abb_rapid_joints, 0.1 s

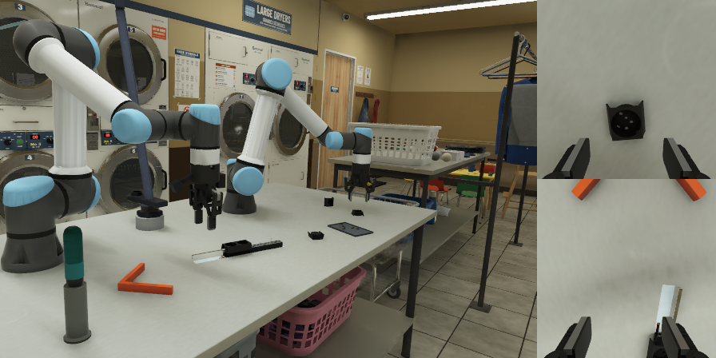R joints 18 2 118 120 89 121, 447 -148 908, -1 2 -100, -98 22 1, 60. L joints -52 14 117 130 90 72, 472 733 842, 0 0 -100, -83 -56 -1, 62. Camera 1199 -854 1196, -60 78 -17, 79 62 4
T_ROB_R: MoveAbsJ [18.1,2.1,118.5,120.3,88.8,120.6], vmax, fine, tool0;
T_ROB_R: g_MoveTo 60.0;
T_ROB_L: MoveAbsJ [-52.0,13.5,116.9,130.3,90.1,72.1], vmax, fine, tool0;
T_ROB_L: g_MoveTo 62.3;

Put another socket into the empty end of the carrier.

T_ROB_R: MoveAbsJ [12.1,-1.8,119.4,116.9,89.2,113.1], vmax, fine, tool0;
T_ROB_R: g_MoveTo 63.0;
T_ROB_L: MoveAbsJ [-51.9,15.1,118.1,133.6,90.2,77.2], vmax, fine, tool0;
